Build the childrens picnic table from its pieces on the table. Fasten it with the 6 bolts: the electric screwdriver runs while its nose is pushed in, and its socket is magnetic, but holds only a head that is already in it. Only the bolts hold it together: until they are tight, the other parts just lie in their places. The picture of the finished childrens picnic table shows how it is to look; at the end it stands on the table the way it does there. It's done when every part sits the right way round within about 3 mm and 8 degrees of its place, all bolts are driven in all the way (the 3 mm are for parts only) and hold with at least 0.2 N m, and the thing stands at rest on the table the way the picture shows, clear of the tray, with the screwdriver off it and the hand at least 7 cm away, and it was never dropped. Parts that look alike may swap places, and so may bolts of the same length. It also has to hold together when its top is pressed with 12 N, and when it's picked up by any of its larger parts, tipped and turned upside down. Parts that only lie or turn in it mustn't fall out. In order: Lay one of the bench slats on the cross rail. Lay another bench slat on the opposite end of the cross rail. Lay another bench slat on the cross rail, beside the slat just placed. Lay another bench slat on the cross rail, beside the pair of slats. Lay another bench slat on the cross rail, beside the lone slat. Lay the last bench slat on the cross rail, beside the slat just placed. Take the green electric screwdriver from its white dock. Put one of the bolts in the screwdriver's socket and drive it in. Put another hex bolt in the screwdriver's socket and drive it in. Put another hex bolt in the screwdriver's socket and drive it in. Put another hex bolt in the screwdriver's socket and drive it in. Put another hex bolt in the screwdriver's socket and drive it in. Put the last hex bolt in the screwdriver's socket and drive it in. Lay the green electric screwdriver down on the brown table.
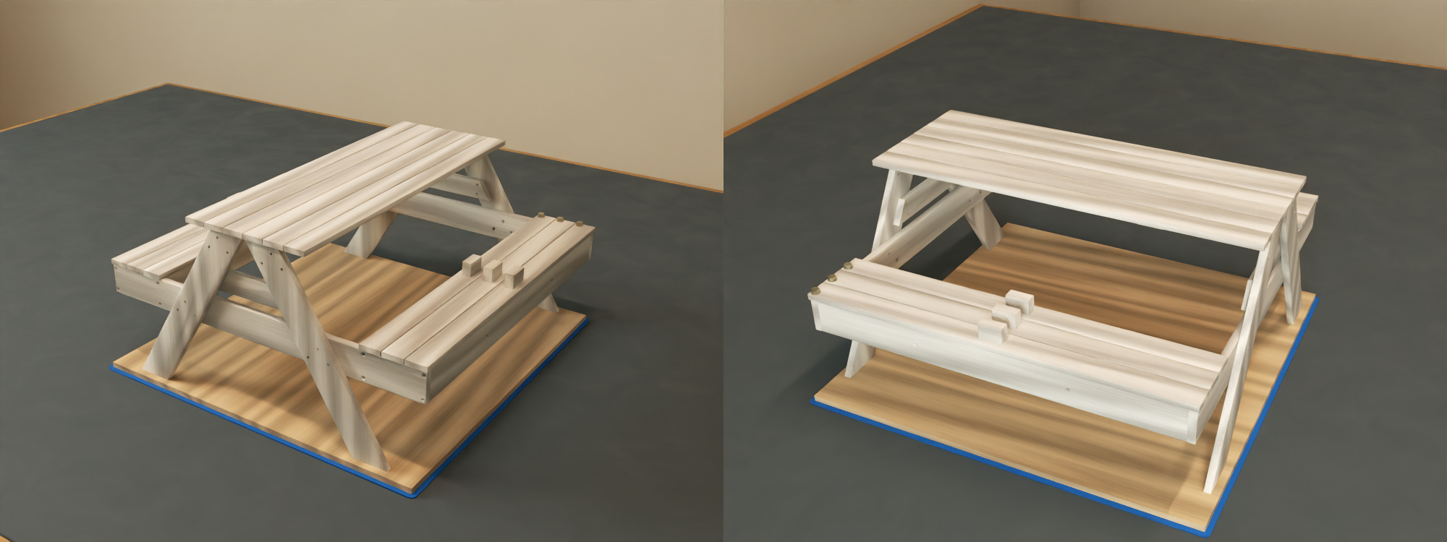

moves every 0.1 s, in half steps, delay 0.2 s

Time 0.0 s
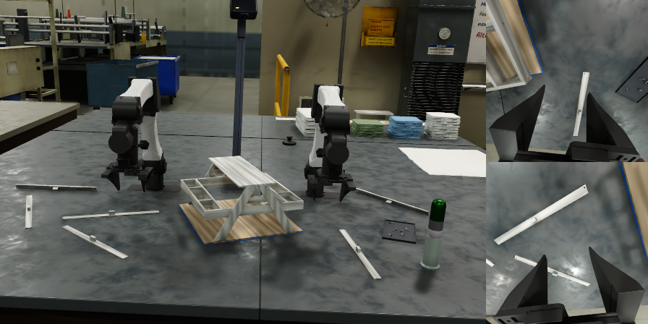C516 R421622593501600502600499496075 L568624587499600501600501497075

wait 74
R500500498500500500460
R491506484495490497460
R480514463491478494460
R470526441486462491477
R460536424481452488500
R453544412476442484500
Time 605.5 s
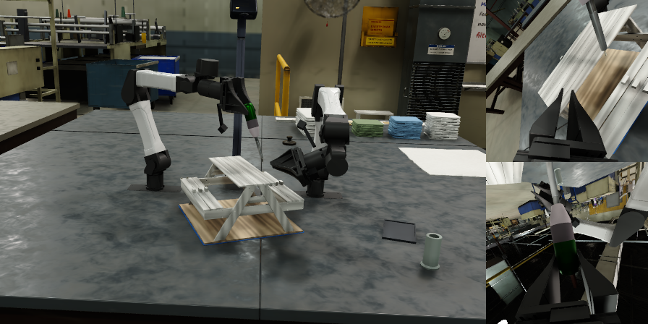C516 R506564621581511443558495581035 L520597592410542513542573555014

R410434508480520494500 L387488497484524499500
R410444510484520493500 L387492505487520498500
R413460514489520494500 L384494510492520500500
R422478518494518493500 L386498519498518500500
R431492522500514492500 L390502529503518504500
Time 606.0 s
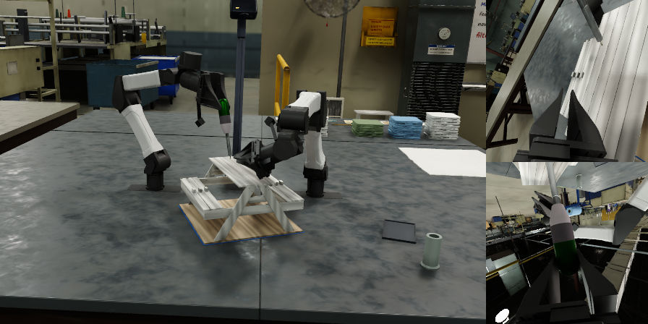C516 R485562624571517432569503572035 L493592591414543526550580533014

R439504523504512491500 L392510543509518504500
R447506521504510491500 L396518550513520503500
R459506519504508491500 L407526554517518503500
R466504515504508489500 L418528556519518502500
R476500511502506489500 L433528553519516502500
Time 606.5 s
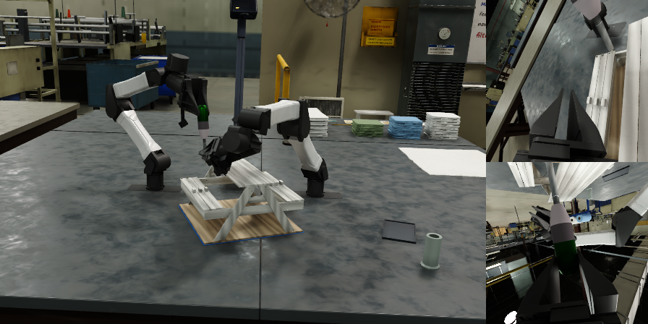C516 R469572631564528429574500567035 L466594602418539543553579530014

R483498508500506488500 L444528544518514500500
R493492504500504488500 L454528536514512499500
R498488500498502488500 L465524530512510500500
R503478495496502489500 L479516519
hold
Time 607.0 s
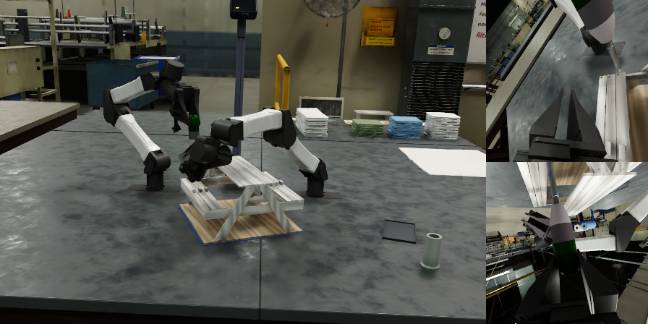C516 R464580635561535429576496565035 L455599612423534555556576532014

L493506504504502501500
L495508503
hold
L496508501
hold
hold
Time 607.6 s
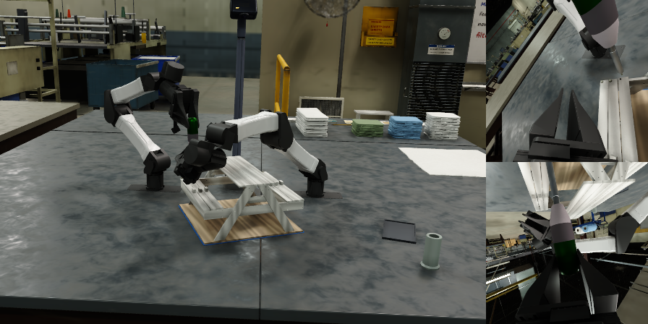C516 R464581635561537430577496564035 L453600614424532556557576533014

hold
hold
hold
hold
hold
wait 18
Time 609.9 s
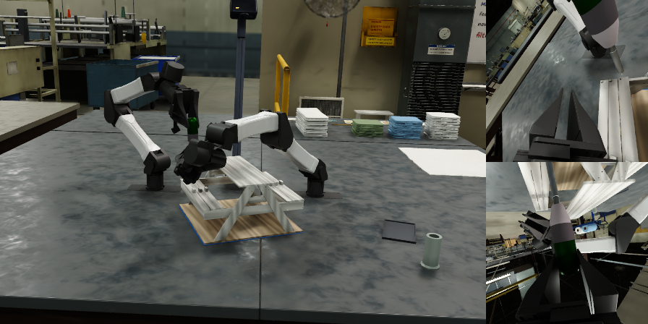C516 R464581635561537430577496564035 L453600614424532556557576533014

hold
hold
R506460489489502486500
R503454483487504484500
R501450484485506485500
R505452485
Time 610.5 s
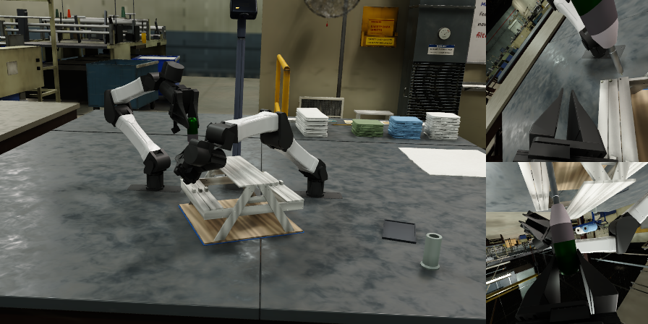C516 R463581634560537429577496563035 L453600614424532556557576533014

hold
hold
hold
hold
hold
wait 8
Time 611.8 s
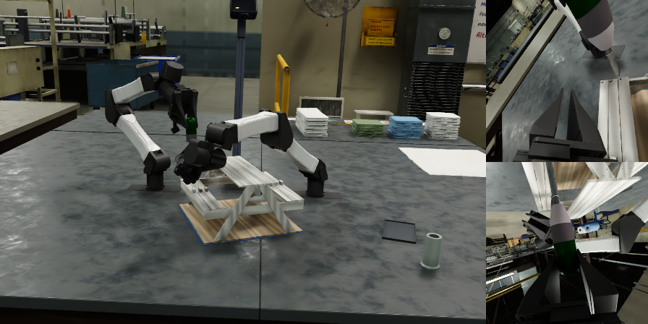C516 R463581633559537428578496562035 L453600614424532556557576533014

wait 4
R510456488487502486500
R514466487492502489500
R515474485494502491500
R517478482494500493500
R517480484495500495500
R517488484495500495500
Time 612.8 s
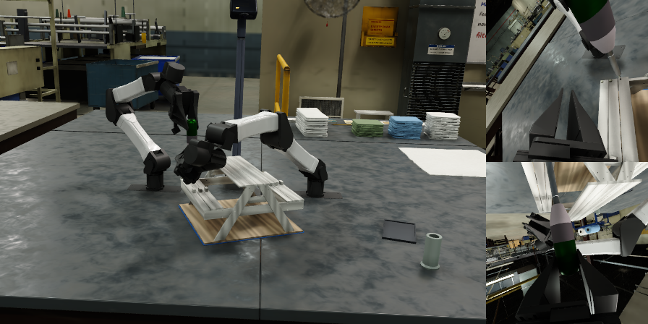C516 R464583633558541429578496562035 L453600614424532556557576533014

R517492484495500495500
R516496487497500495500
R514498489
hold
hold
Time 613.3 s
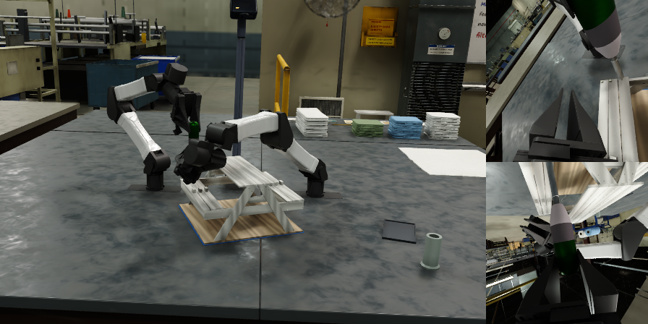C516 R466584631558541430578497562035 L453600614424532556557576533014

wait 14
R509494494
R505468495491500487500
R500436498481500479500
R495432503479500478500
R491442506482500483500
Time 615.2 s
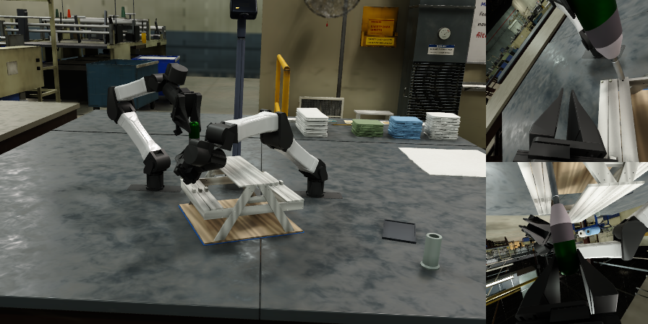C516 R465583631558540429578496562035 L453600614424532556557576533014

R491448506
R493452504
hold
hold
hold
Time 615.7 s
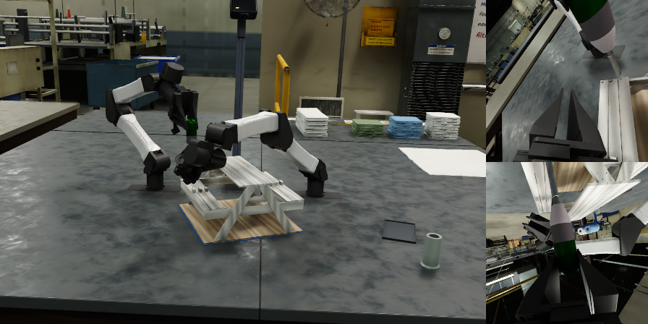C516 R463582634559538429578495562035 L453600614424532556557576533014

hold
hold
hold
hold
hold
hold
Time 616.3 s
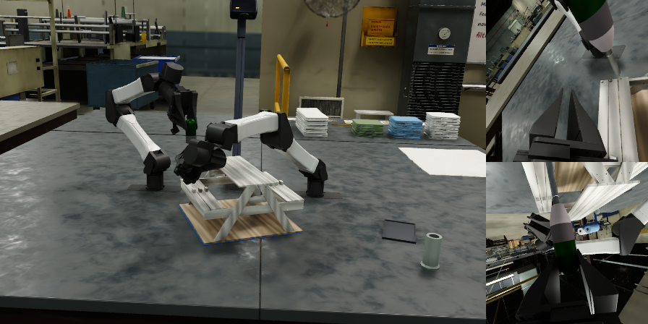C516 R462582634559538429578495562035 L453600614424532556557576533014

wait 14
R506452491
R511456485486500491500
R515458483486500491500
R515460483488502490500
R517466482492502489500
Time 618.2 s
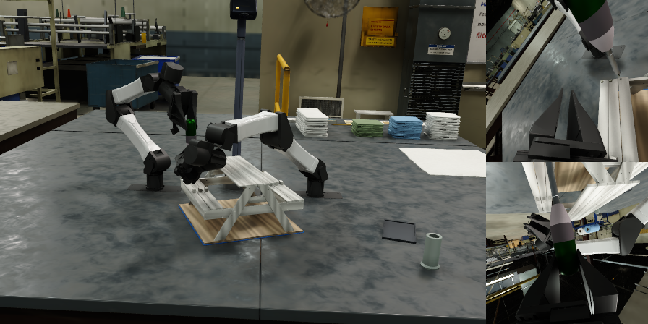C516 R463583634559539429578496563035 L453600614424532556557576533014

R519478482494500493500
R519484484494500493500
R518488486494500493500
R518492488497500495500
hold
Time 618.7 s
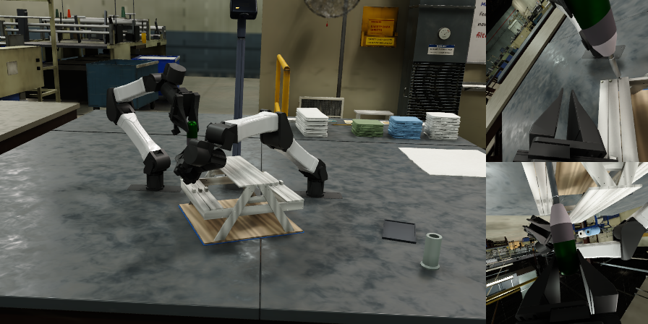C516 R464584632557541429578497562035 L453600614424532556557576533014

hold
hold
hold
hold
hold
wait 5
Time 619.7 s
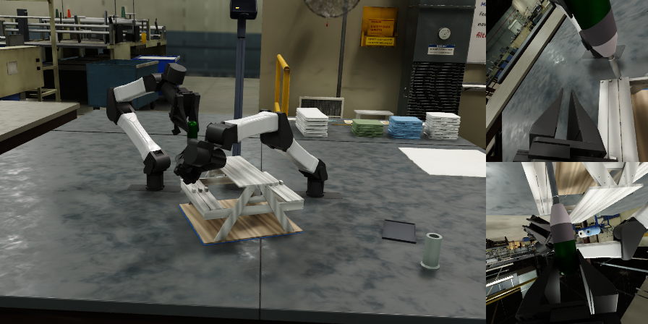C516 R464584632558541430578497562035 L453600614424532556557576533014

hold
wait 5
R509470492491500487500
R501440496481500479500
R500432500481500477500
R502442498484502481500
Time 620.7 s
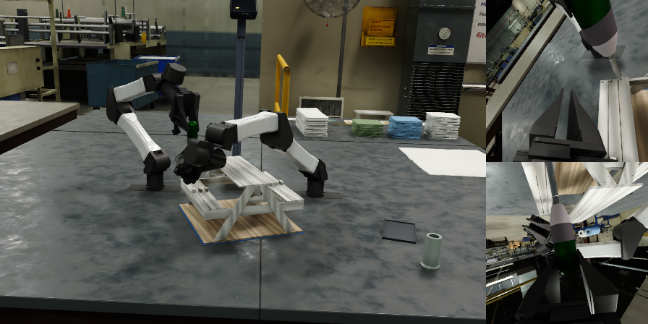C516 R464583633558540429578496562035 L453600614424532556557576533014

R504448497486502482500
hold
R503448493
hold
hold
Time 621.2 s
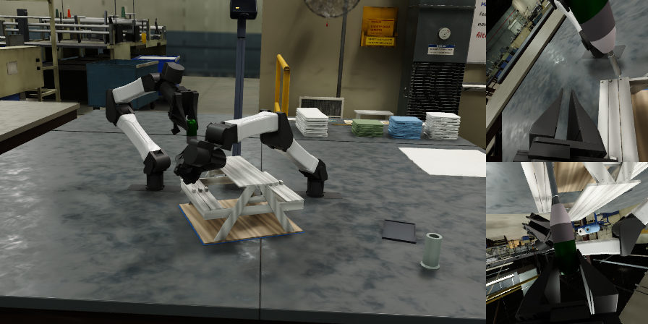C516 R463582634559538429578495562035 L453600614424532556557576533014

hold
hold
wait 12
R507452493487500486500
R506460491488500490500
R508462488488500492500
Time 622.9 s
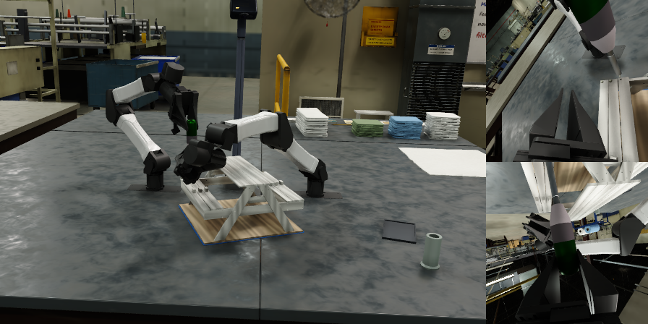C516 R463582633559538429578495562035 L453600614424532556557576533014

R510462488490500490500
R514468487492500489500
R516478487493500493500
R518486486494500493500
R516488487494500493500
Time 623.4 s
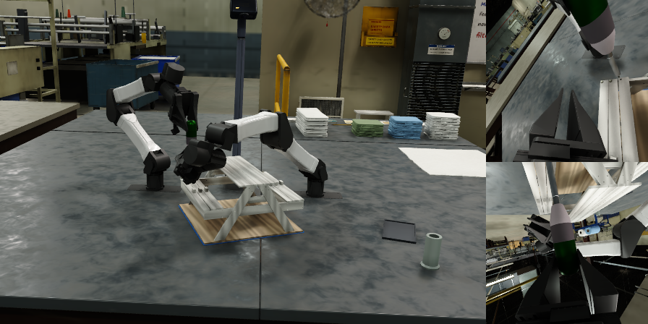C516 R463584633558541429578496562035 L453600614424532556557576533014

R516490489
R514490489496500493500
R514490489
hold
hold
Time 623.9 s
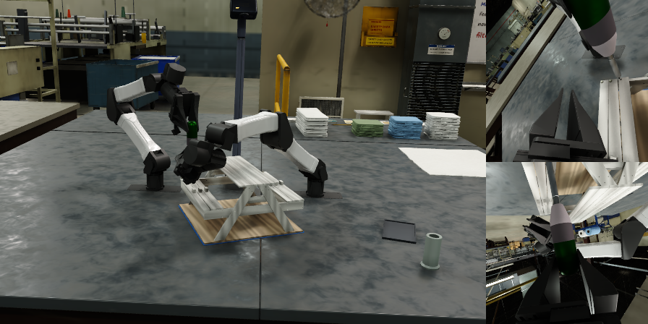C516 R464584632557541429578497562035 L453600614424532556557576533014

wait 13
R511470494491500487500
R504438499481500479500
R500426500479500476500
hold
R507438494484502481500
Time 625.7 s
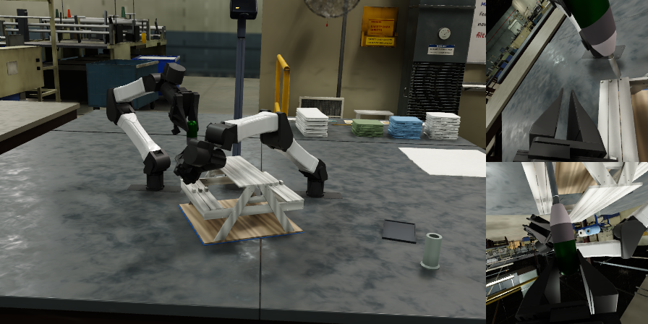C516 R463582633559539429578496562035 L453600614424532556557576533014

R507440493484502481500
R507440493
hold
hold
hold
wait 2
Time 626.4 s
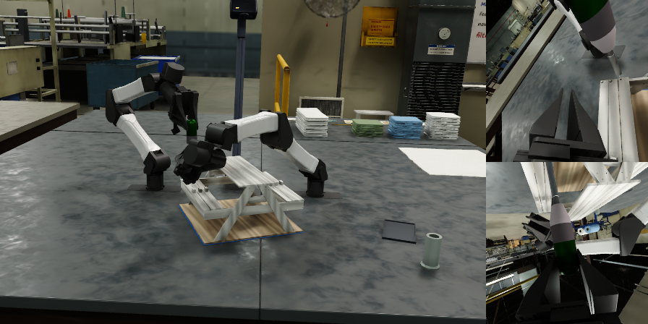C516 R463582634559538429578495562035 L453600614424532556557576533014

hold
hold
hold
hold
hold
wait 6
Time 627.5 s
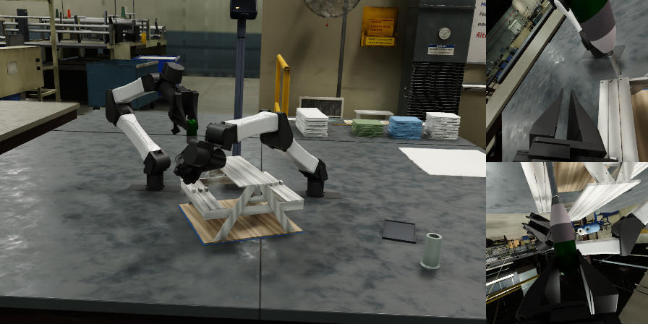C516 R463582634559538429578495562035 L453600614424532556557576533014

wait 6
R508446488485502485500
R511452485485500489500
R513456483486500491500
R515458483488500490500
R517466482490500490500
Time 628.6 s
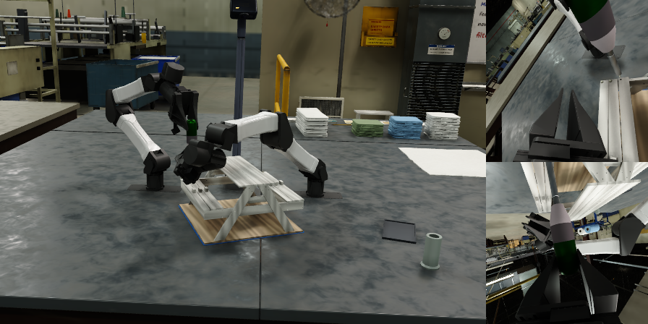C516 R463583633558539429578496562035 L453600614424532556557576533014

R517480484494500491500
R517484484494500493500
R518488486496500493500
hold
R514488489
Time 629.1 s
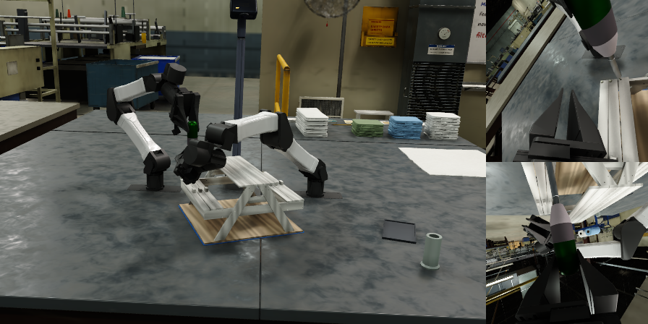C516 R464584632557542429578497562035 L453600614424532556557576533014

hold
hold
hold
hold
hold
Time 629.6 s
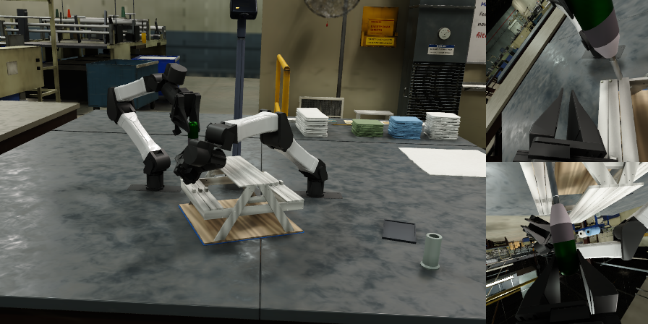C516 R465584632557542430578497562035 L453600614424532556557576533014

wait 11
R511472492492500489500
R508458490487500488500
R508458490488498490500
hold
R509456492487500488500
R508454490487502486500
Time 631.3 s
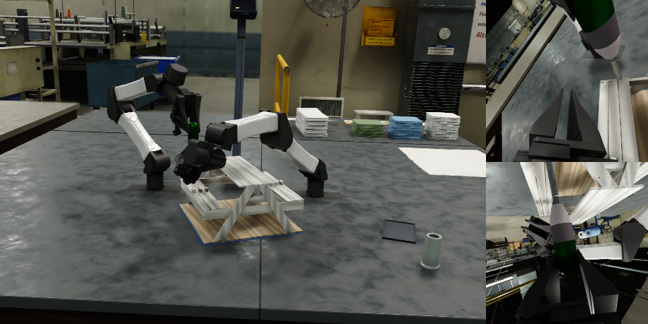C516 R465585632557543430578498563035 L453600614424532556557576533014

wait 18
R511454485
R513458483
R515470483490500490500
R515482483494500493500
R515486485
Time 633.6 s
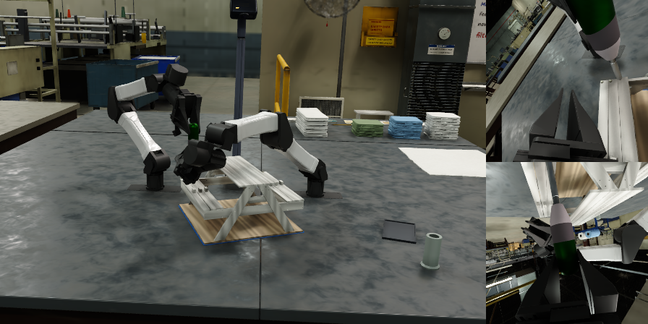C516 R465586631557544430578498562035 L453600614424532556557575533014

R516488489494500493500
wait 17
R512484489
R511476492494500491500
R511472494496500489500
R513472495
R515472495497500486500
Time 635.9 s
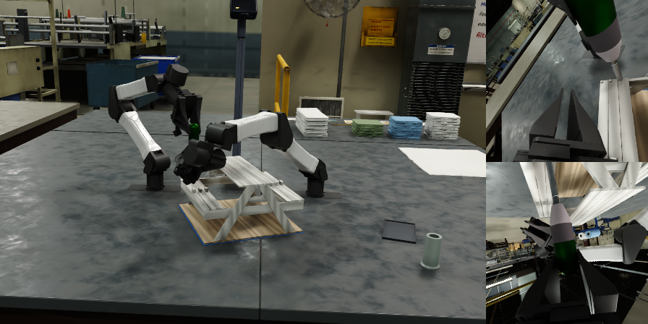C516 R466586631557544431578497563035 L453600614424532556557575533014

hold
R513472493496500489500
R511472492492500491500
R511472492491500494500
R510472490
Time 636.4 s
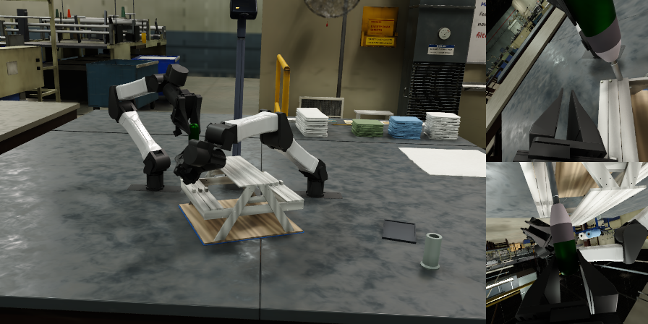C516 R466586631557544430578497562035 L453600614424532556557575533014

hold
R508472490492500491500
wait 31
R509478492494500493500
R505492493498500498500
R500508498503500504500
R496528503510500510500
R491546508515500515500
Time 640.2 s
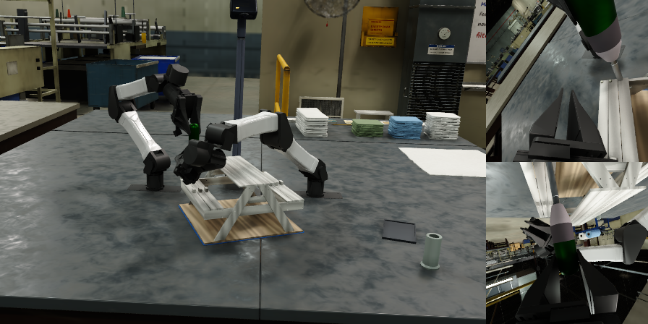C516 R465586631556544430578498562035 L453600614424532557557575533014

R486562513520500520500
R481572518525500523500
R476582523528500527500
R475584526530500528500
R475584526
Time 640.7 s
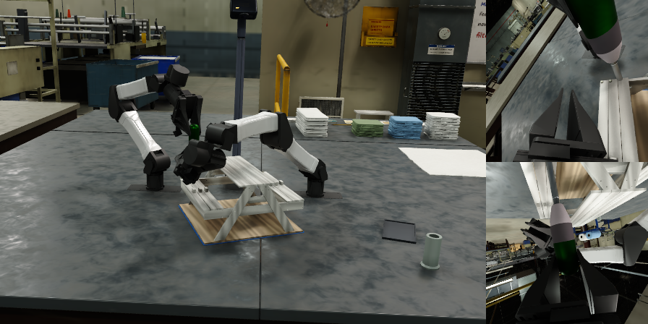C516 R465587630556546431578499562035 L453600614424532556557575533014

hold
hold
R475584528
hold
hold
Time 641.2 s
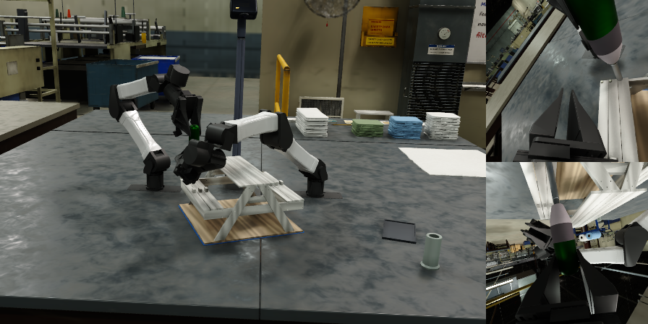C516 R465587630555546431578499562035 L453600614424532557557575533014

hold
hold
hold
hold
hold
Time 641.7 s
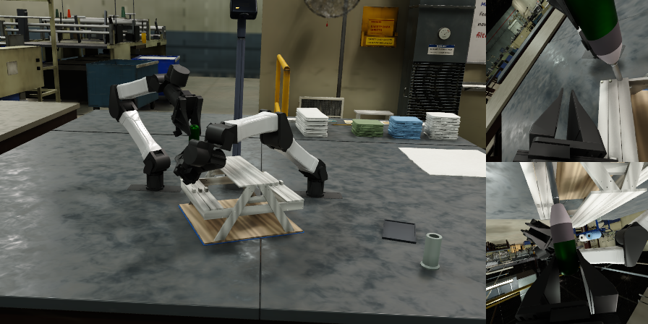C516 R465587630555546431578499562035 L453600614424532557557575533014

R477584527
hold
hold
R475582526
hold
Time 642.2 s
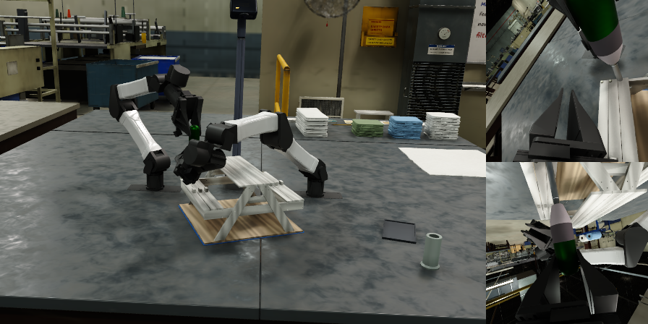C516 R466587630555547431578499562035 L453600614424532557557575533014

hold
hold
R477582527
hold
hold
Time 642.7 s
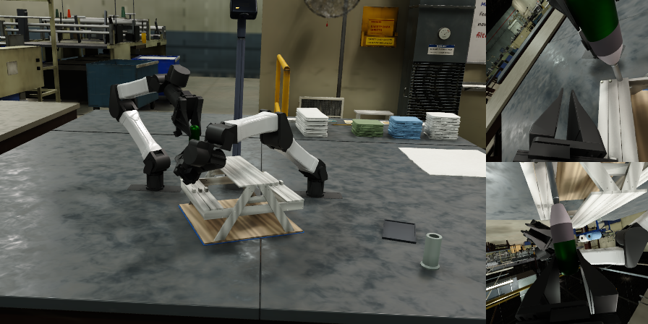C516 R466587630555547431578499562035 L453600614424532557557575533014

hold
R477584525
hold
R477584527528498529500
R481576524528498525500
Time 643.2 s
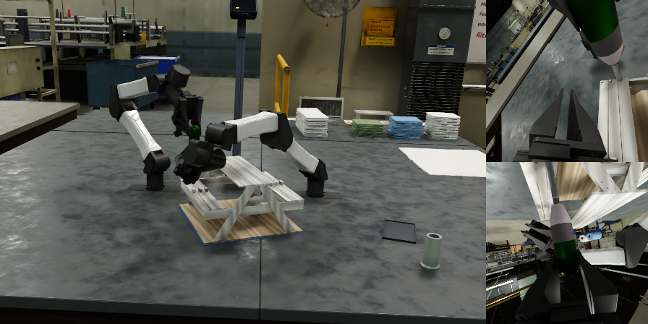C516 R466588630555547431579499562035 L453600614424532557557575533014

R484564520522500520500
R485556517520500518500
hold
hold
hold
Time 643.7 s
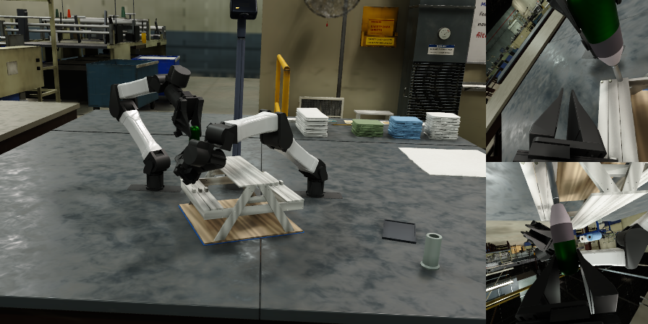C516 R466588630555547431579499562035 L453600614424532557557575533014

hold
R487556517520500518500
R490540512515500513500
R493522506507500507500
R498506500502500502500
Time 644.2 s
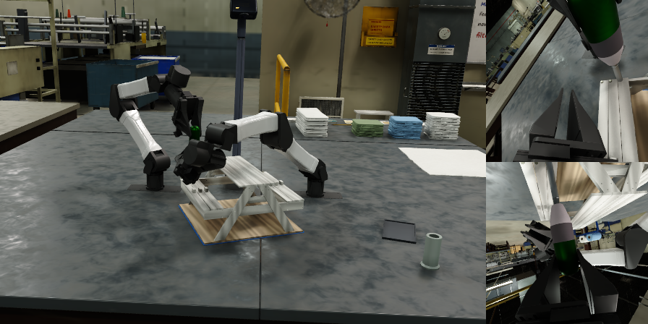C516 R466588630555547431578499562035 L453600614424532557557575533014

R503486495495500495500
R506466491490502490500
R512448487483500485500
R513428483477502478500
R514408479470502472500
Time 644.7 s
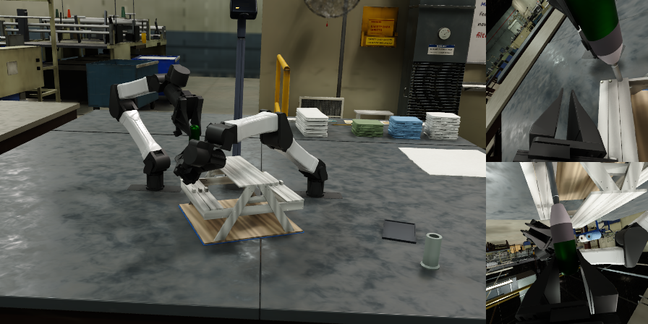C516 R466586630556545431578498562035 L453600614424532557557575533014

R518386476465502466500
R519368474457502462500
R521358471455502458500
R521352471454502456500
R514380479463502467500
R505422487476502481500
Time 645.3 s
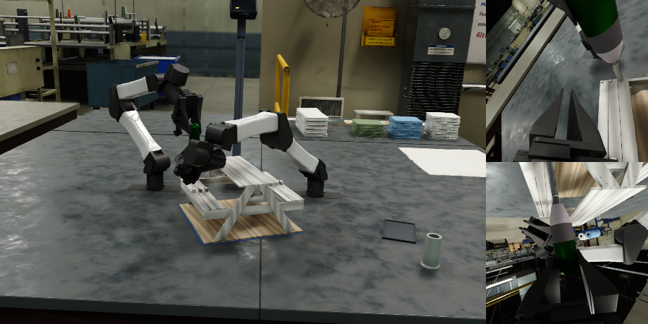C516 R467580629559537428578495562035 L453600614424532557557575533014

R503438487
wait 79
R504440489483502485500
R498438490486502491500 L502502498502500500500
R490438490489500498500 L505498495
R478446490495500505500 L507494493500500498500
